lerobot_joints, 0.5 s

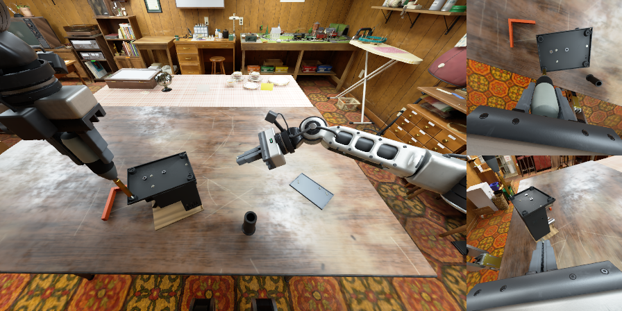R joints 62 45 -76 100 -64 46 -58, 440 -24 216, 0 85 -52, 100 0 0, 2. L joints 113 69 -89 127 -70 103 65, 321 261 356, 0 0 -100, 9 -100 0, 37. Torso joints 451. Base. Head 0 46. Camera 120 0 565, 70 0 -72, 0 -100 0
{"right_j1.pos": 62.2, "right_j2.pos": 44.9, "right_j3.pos": -75.8, "right_j4.pos": 99.7, "right_j5.pos": -63.6, "right_j6.pos": 45.5, "right_j7.pos": -57.9, "right_grip.pos": 2, "left_j1.pos": 112.9, "left_j2.pos": 69.1, "left_j3.pos": -88.9, "left_j4.pos": 126.6, "left_j5.pos": -69.8, "left_j6.pos": 102.6, "left_j7.pos": 65.1, "left_grip.pos": 34, "t1.pos": 450.9, "forward.pos": 0.0, "left.pos": 0.0, "turn_left.pos": 0.0, "pan.pos": 0.0, "tilt.pos": 45.9}

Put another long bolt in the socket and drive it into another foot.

{"right_j1.pos": 64.1, "right_j2.pos": 43.5, "right_j3.pos": -77.6, "right_j4.pos": 99.7, "right_j5.pos": -63.8, "right_j6.pos": 44.0, "right_j7.pos": -56.2, "right_grip.pos": 0, "left_j1.pos": 112.9, "left_j2.pos": 69.0, "left_j3.pos": -89.0, "left_j4.pos": 126.5, "left_j5.pos": -69.7, "left_j6.pos": 102.7, "left_j7.pos": 65.0, "left_grip.pos": 24, "t1.pos": 449.0, "forward.pos": -0.1, "left.pos": 0.0, "turn_left.pos": 0.0, "pan.pos": 0.0, "tilt.pos": 45.9}
